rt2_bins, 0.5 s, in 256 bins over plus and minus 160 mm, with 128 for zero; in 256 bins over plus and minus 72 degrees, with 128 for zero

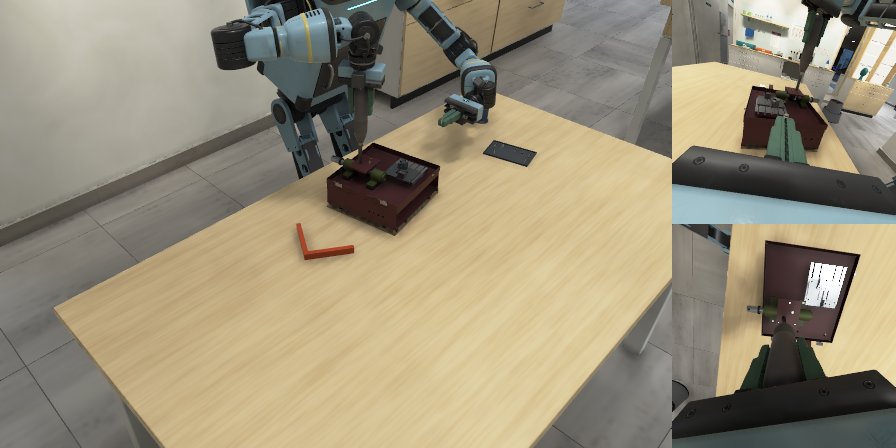R 408 -304 1060, 1 0 -100, 87 49 1, 36. L 465 0 927, -2 -100 -8, -100 2 1, 2. Base. Camera 1332 -1324 1768, -55 55 -62, 71 70 0

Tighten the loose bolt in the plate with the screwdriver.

0 128 128 128 128 128 128 255 128 128 128 128 128 128 255 128 128 128
